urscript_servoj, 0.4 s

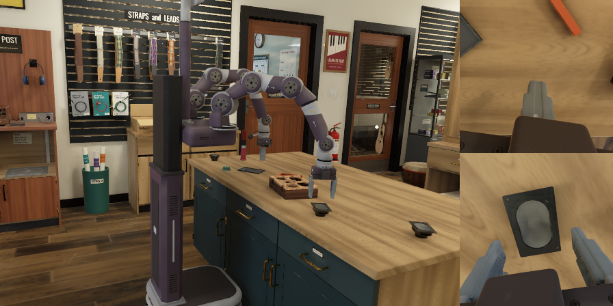R joints 42 53 29 70 0 28 73, 390 -488 90, -1 1 -100, -90 44 1, 83. L joints -10 40 38 79 0 24 0, 460 119 122, 0 0 -100, -18 -98 0, 0. Torso joints 794. Base. Camera -633 -1663 554, 44 88 -19, 90 -44 3
servoj([0.7384, 0.9285, 0.5071, 1.2245, 0.0061, 0.4884, 1.2826]) # right
rq_move(30) # right
servoj([-0.1726, 0.6917, 0.6578, 1.3780, 0.0029, 0.4134, -0.0067]) # left
rq_move(255) # left
set_torso([0.794])
set_base([0.000, 0.000, 0.0000])

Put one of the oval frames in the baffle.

servoj([0.7459, 1.0285, 0.5026, 1.1541, -0.0084, 0.4579, 1.2879]) # right
set_base([0.000, 0.000, -0.0007])
